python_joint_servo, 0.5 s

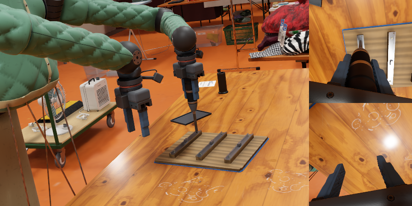R joints 103 48 -122 124 -96 67 14, 619 -192 201, 0 0 -100, 87 -50 0, 60. L joints 62 54 -76 120 71 -90 127, 638 223 166, 0 0 -100, 89 -46 0, 35. Torso joints 759. Camera 1190 -1274 635, -41 87 -29, 91 38 -15
right.servo_j([1.789, 0.837, -2.121, 2.156, -1.669, 1.169, 0.251])
right.gripper.move(0.060)
left.servo_j([1.074, 0.937, -1.326, 2.094, 1.240, -1.570, 2.214])
left.gripper.move(0.035)
torso.move(0.759)

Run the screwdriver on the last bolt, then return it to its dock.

right.servo_j([1.788, 0.837, -2.121, 2.155, -1.671, 1.168, 0.251])
left.servo_j([1.046, 0.934, -1.300, 2.095, 1.221, -1.581, 2.569])
left.gripper.move(0.025)
torso.move(0.760)
